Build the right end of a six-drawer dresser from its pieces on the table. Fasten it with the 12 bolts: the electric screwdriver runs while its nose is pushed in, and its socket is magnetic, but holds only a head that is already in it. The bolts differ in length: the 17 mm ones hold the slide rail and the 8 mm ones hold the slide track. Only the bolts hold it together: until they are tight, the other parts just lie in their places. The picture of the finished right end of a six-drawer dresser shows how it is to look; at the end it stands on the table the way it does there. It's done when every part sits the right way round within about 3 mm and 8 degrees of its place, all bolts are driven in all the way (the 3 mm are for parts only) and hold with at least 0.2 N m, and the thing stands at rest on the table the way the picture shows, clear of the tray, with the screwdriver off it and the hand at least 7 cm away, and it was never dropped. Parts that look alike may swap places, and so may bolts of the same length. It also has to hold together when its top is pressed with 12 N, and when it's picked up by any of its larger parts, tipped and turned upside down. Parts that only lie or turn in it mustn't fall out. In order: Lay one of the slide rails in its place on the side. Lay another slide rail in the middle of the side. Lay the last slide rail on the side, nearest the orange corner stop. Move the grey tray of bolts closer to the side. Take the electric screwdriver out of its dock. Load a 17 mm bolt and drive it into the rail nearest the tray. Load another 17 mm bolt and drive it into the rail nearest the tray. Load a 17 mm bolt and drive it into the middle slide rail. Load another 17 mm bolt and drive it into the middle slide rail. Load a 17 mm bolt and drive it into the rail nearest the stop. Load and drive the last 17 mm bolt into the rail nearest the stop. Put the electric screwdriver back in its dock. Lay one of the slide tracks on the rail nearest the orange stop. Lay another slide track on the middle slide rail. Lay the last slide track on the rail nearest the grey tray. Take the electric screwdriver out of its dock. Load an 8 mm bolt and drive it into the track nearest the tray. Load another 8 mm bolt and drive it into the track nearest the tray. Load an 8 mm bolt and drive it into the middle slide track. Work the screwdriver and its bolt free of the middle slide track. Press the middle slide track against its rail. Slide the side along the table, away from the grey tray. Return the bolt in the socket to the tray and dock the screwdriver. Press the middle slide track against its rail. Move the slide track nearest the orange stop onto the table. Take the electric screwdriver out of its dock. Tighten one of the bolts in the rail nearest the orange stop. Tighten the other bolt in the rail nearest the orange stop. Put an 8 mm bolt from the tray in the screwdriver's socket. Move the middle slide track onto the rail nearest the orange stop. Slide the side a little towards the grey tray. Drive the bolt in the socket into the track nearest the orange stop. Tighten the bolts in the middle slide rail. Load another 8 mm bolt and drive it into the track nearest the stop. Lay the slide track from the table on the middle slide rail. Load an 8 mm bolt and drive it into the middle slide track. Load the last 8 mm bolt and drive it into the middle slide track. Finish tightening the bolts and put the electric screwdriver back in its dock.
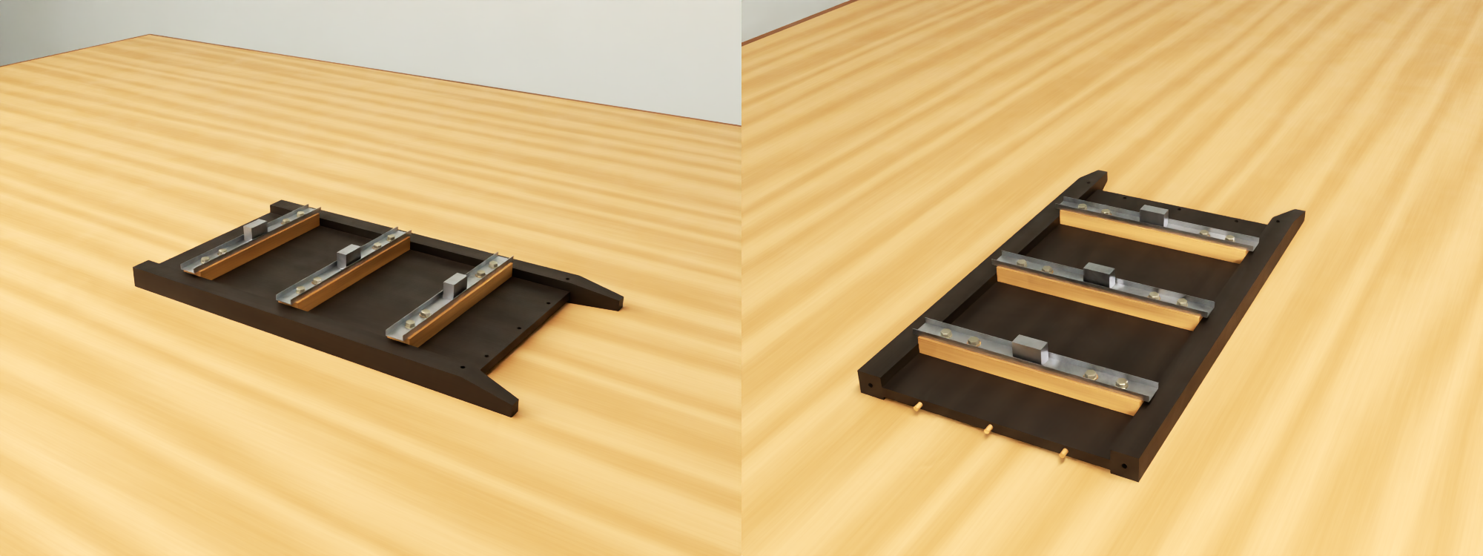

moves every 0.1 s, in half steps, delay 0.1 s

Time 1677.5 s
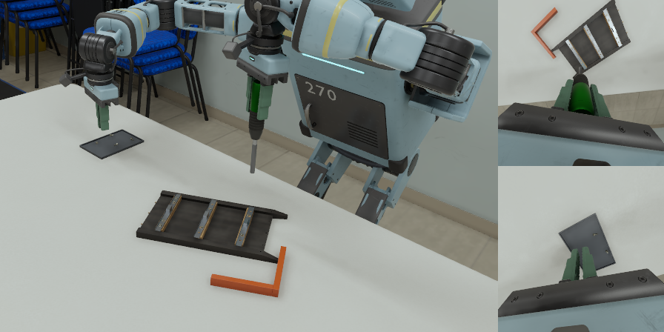C530 R411659565500600500440500580008e442596635 L509607487499600499448500586031e580565460

L564498427500498500500
L565498424e576510468
L564500419
L564498419
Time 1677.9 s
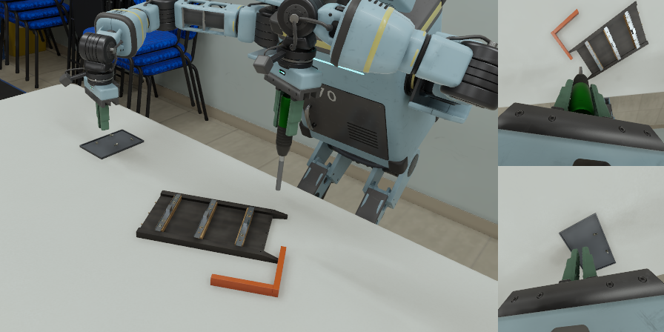C530 R411659564500600500440500580008e442596635 L523607471498600499448500585031e595567453

L565500424e570512483
L564498427
L563498425
L562500423
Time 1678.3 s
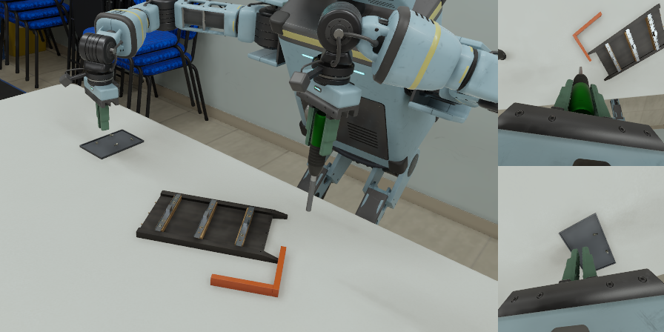C530 R411659565500600500440500580008e442596635 L537607454498600499448500585031e611570449

L561500422e558510495
L562500421
L563502422
L566504422
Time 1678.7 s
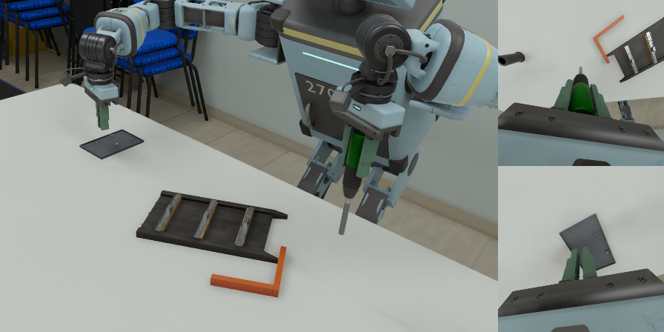C530 R411659564500600500440500580008e442595635 L550608437498600499448500585031e623573448

L571500422e547510504
L572500420
L569500420
L568500421
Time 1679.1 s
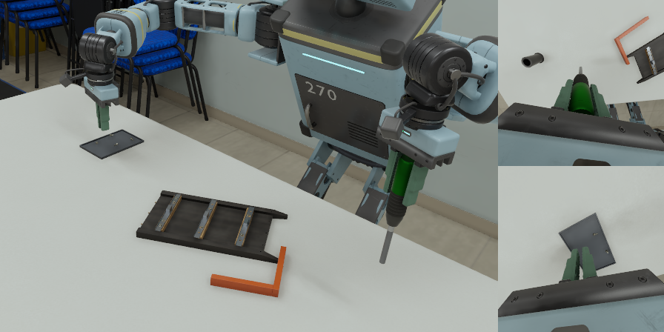C530 R411659565500600500440500580008e442595635 L565608420498600499448500585031e634576448

L568500421e521502504
L566498422
L563494422
L562496423
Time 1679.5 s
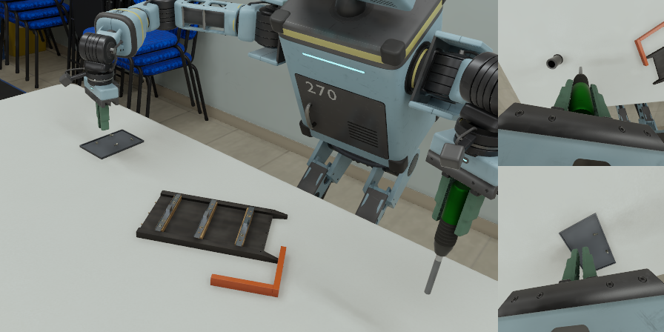C530 R411659565500600500440500580008e442595635 L580609403498600499448500585031e638577449

L560502425
L555506431e483494498
L542506447
L526500465
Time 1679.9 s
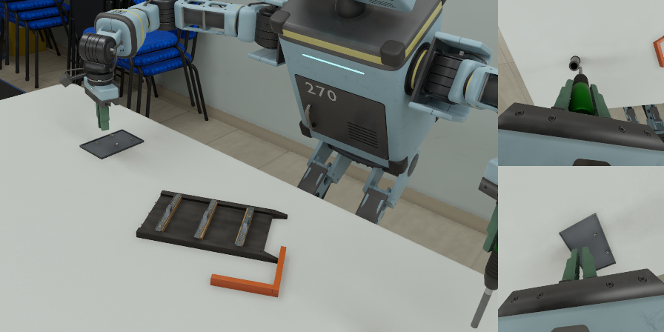C530 R411660564500600500440500580008e442596635 L593610388498600500448499585031e636577449

hold
L500498497
hold
hold
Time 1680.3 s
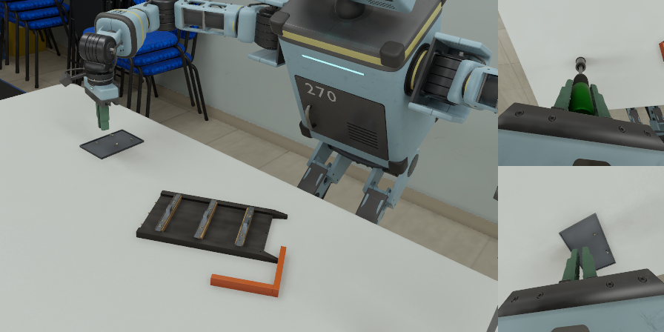C530 R411659565500600500440500580008e442596635 L595610384499600499448500585031e634577448

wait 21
L501504502
L508516504
L511528507
L508532507
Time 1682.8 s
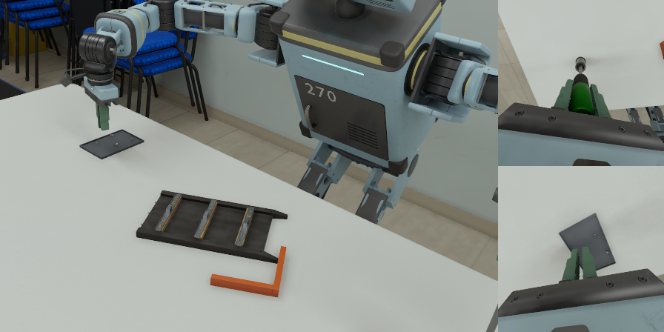C530 R411659565500600500440500580008e442596635 L595611385499600499448500585031e636578448

L502532503
L500534500
L500540500
L501552502
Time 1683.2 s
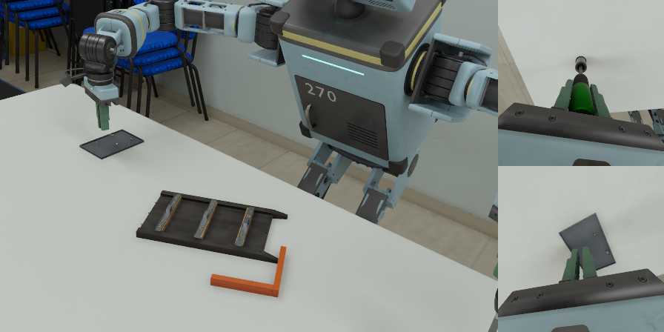C530 R411659565500600500440500580008e442596635 L596619386499600499448500585031e639582448

L503562500e513518500
L499566498
L499558498
L499542498
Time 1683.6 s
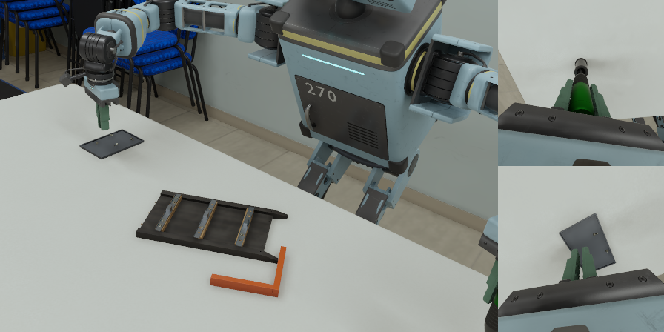C530 R411659564500600500440500580008e442596635 L596632385499600499448500585031e642586448

L500524500
L500516500
L500514500
hold
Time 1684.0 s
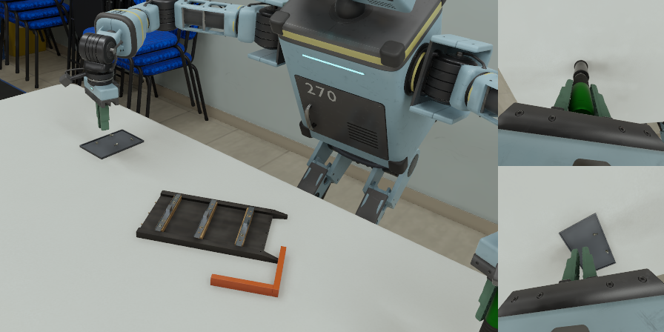C530 R411659565500600500440500580008e442596635 L596639385499600499448500585031e642589448

L499502498500500500500
hold
hold
hold
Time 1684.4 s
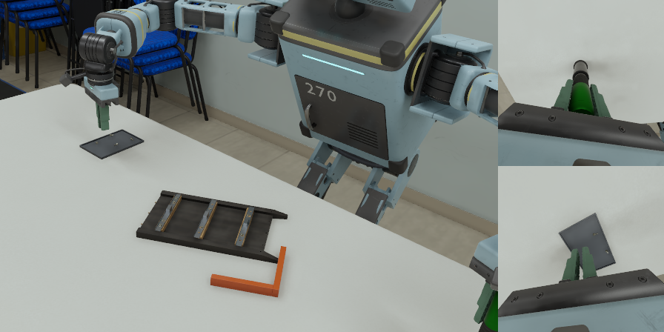C530 R411659565500600500440500580008e442596635 L596640385499600500448500585031e642589448

hold
hold
L499500498498500501531
hold
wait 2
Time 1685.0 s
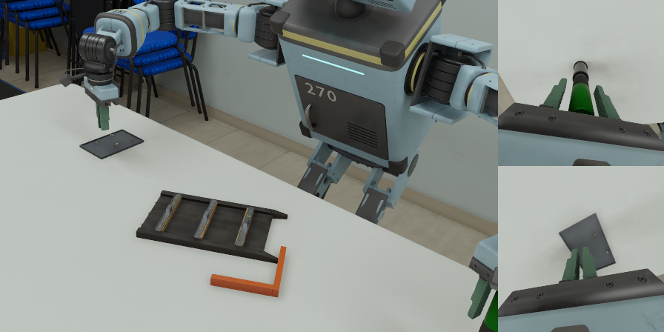C530 R411659565500600500440500580008e442596635 L596640385498600499448500585059e642589448

hold
hold
L501492502
L501472502
L501446502
